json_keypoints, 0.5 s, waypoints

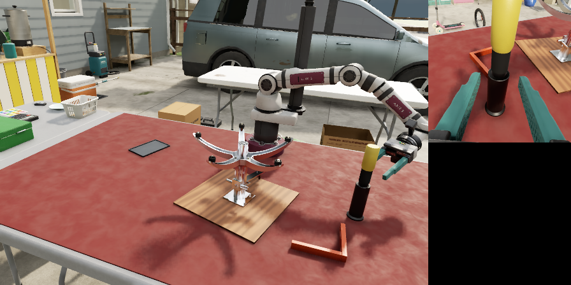R 316 387 140, 76 -55 -34, -58 -81 0, 52. Camera 1217 218 557, -86 -32 -40, -36 93 3
{"arm": {"points": [224.7, 452.1, 180.8, 337.1, 415.7, 139.6, 295.6, 357.5, 139.6]}}

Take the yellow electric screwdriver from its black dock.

{"arm": {"points": [241.2, 440.2, 175.7, 353.7, 403.8, 134.5, 312.2, 345.6, 134.4]}}
